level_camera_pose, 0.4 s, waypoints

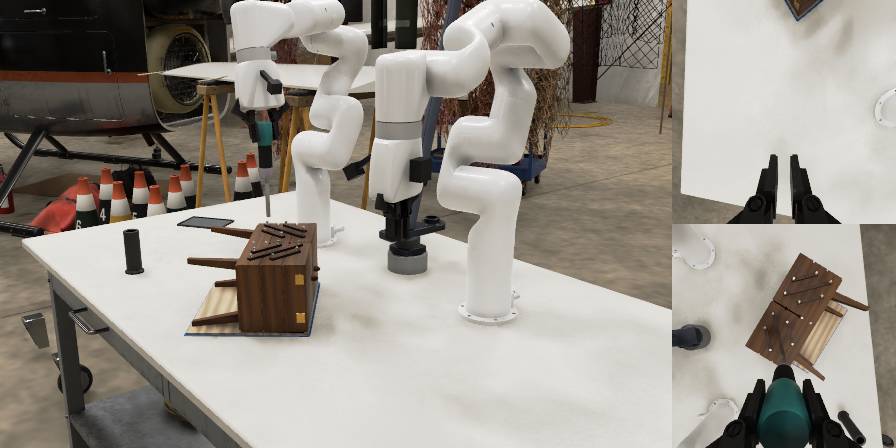R -165 260 1676, 12 97 -21, -88 0 -47, 37. L 98 354 1229, 0 100 -1, 62 1 78, 12. Camera 635, 0 27 96, 100 2 0
R459565669512597479412500453037 L525589557500600499562501578012

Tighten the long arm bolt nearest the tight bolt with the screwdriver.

R458566670512597479412500453027
